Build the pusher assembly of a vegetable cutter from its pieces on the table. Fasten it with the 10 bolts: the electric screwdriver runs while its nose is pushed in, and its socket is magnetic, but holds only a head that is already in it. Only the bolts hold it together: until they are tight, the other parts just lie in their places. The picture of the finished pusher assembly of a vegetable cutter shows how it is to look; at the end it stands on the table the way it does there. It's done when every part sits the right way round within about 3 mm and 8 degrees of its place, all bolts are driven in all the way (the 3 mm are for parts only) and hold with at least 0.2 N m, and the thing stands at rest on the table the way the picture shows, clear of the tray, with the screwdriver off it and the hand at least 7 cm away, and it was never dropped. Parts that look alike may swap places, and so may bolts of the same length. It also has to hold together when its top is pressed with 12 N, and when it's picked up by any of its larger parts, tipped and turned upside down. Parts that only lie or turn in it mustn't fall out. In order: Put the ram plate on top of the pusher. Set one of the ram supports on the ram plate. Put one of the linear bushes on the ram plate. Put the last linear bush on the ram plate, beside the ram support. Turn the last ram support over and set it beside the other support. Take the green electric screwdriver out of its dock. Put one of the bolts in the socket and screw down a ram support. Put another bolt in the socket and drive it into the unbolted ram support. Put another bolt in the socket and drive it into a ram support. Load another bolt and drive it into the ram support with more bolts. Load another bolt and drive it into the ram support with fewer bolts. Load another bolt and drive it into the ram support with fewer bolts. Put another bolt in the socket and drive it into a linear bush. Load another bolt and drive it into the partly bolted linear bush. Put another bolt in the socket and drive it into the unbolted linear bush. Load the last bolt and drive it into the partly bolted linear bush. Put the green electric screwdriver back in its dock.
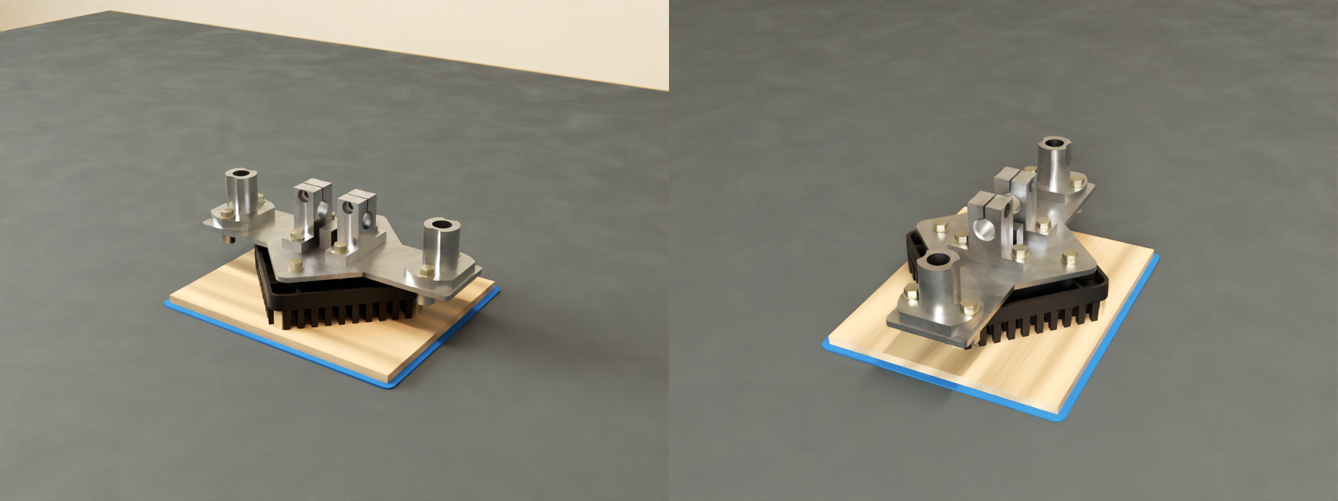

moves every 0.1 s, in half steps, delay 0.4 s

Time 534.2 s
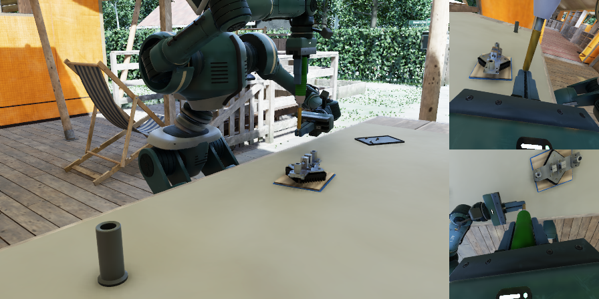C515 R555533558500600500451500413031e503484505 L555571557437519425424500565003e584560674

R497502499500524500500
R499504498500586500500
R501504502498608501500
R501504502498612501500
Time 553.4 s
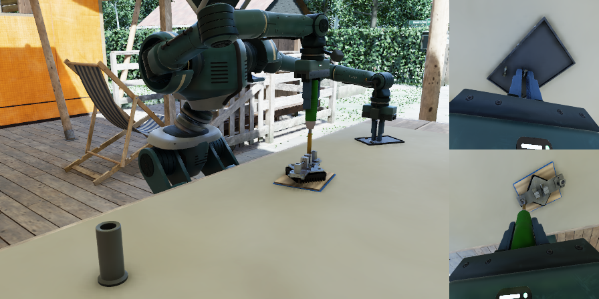C515 R559547534500600499433499426031e495493494 L640593621500600500575500433011e594532679

hold
hold
hold
hold
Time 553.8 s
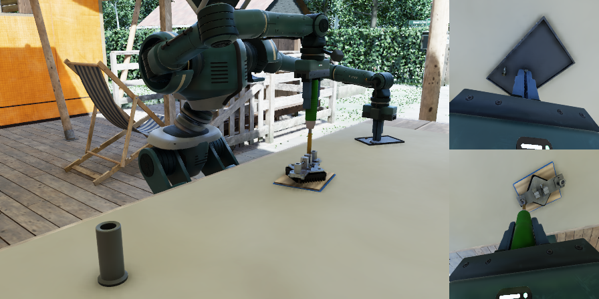C515 R559547534500600499433499426031e495493494 L640593620500600500575500433003e594532679

hold
hold
R502502499
R502508499
R501512502
R501512502
R501514502
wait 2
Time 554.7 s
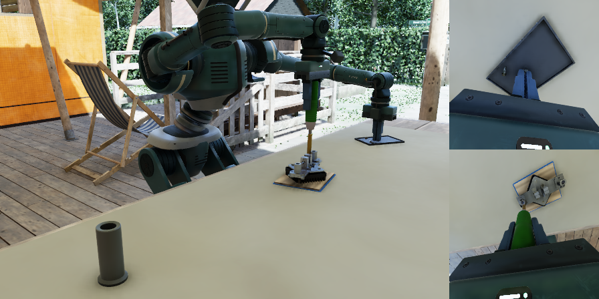C515 R559548534500600499433499426031e496493494 L640593620500600500575500433003e594532679

hold
R502508499502500499500
hold
Re500514496
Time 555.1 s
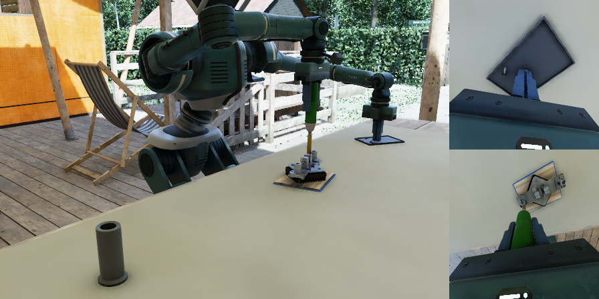C515 R559549534500600498433499426031e496494494 L640593620500600500575500433003e594532679

hold
R500510500
hold
R501510502
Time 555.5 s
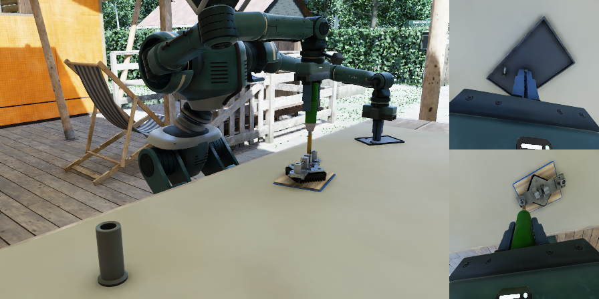C515 R559549534500600499433499426031e496494494 L640593620500600500575500433003e594532679

R503510501
hold
R500512500
hold
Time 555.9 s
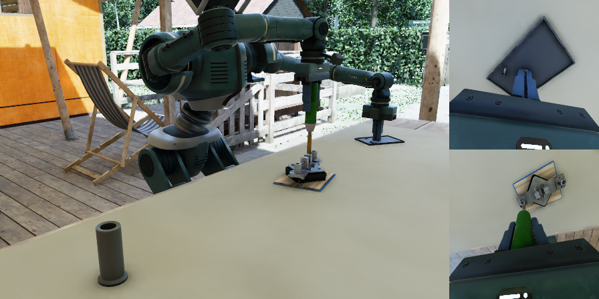C515 R559549534500600499433499426031e496495494 L640593620500600500575500433003e594532679

hold
hold
hold
R503512501
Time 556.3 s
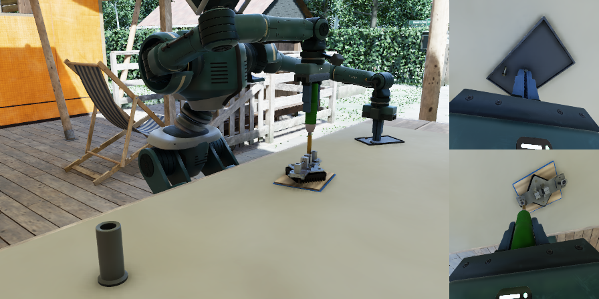C515 R559550534500600499433499426031e496495494 L640593620500600500575500433003e594532679

hold
hold
R500510500
hold
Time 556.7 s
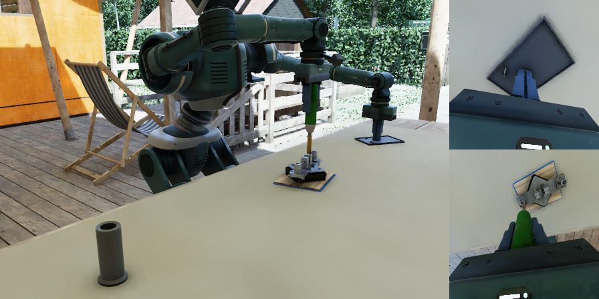C515 R559550534500600499433499426031e496495494 L640593621500600500575500433003e594532679

R500510500
R503512501
hold
hold
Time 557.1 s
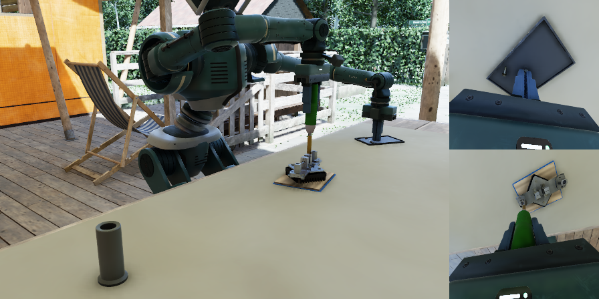C515 R559550534500600499433499426031e496495494 L640593621500600500575500433003e594532679

R500510500
R500512500
hold
hold
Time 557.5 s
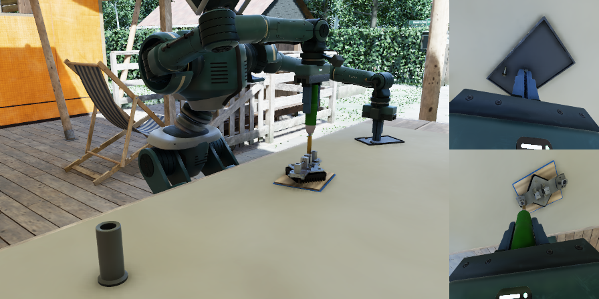C515 R559550534500600499433499426031e496496494 L640593621500600500575500433003e594532679

hold
hold
hold
hold
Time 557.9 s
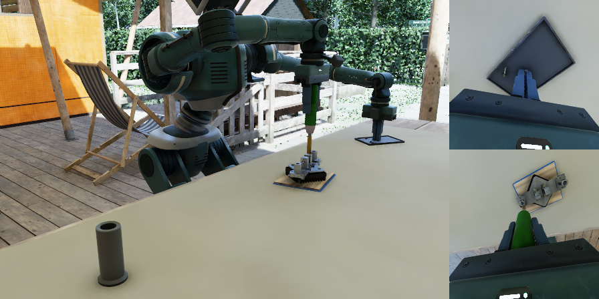C515 R559551534500600499434499425031e496496494 L640593621500600500575500433003e594532679

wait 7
Re508550489
hold
R502514499
hold
hold
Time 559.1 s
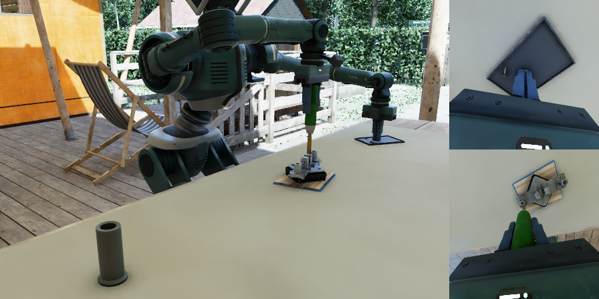C515 R559551534500600498433499426031e496496494 L640593621500600500575500433003e594532679

hold
hold
hold
hold
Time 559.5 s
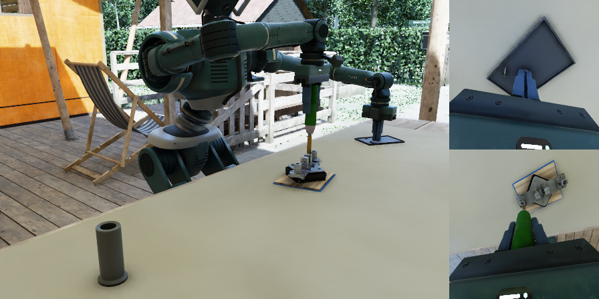C515 R559551534500600499433499426031e497501493 L640593621500600500575500433003e594532679

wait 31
R500510500 L500496500
R500506500 L499486498500502500500
R502498499 L492472493496510502500
R503488501 L479464486492520506500
R501474502 L467458474487536509500
R502456504 L454456463480552513500
R499442503 L440458454472564512500
